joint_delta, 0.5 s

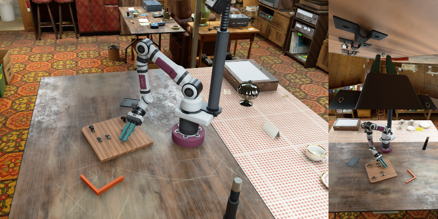R joints 85 53 135 79 70 -28, 229 -245 40, 86 1 -51, -2 100 0, 13. Camera 1142 506 932, -74 -42 -52, -51 86 3

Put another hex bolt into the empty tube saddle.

R485511496518504491500
